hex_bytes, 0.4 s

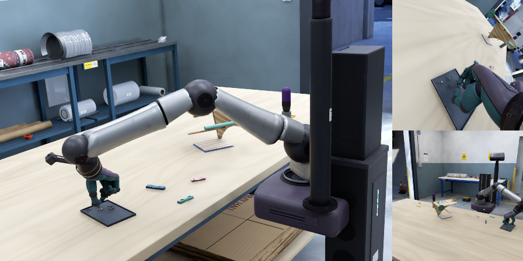R -312 596 1323, 0 100 0, 28 0 96, 2, tips 18 34 106, 18 60 108, 6 43 74, -10 40 66, -21 39 59. Base. Camera 622, -2 28 96, 100 6 0

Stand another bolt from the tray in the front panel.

7FB80080A800800800F9D800800800800800800800800800800800800800800800800800800
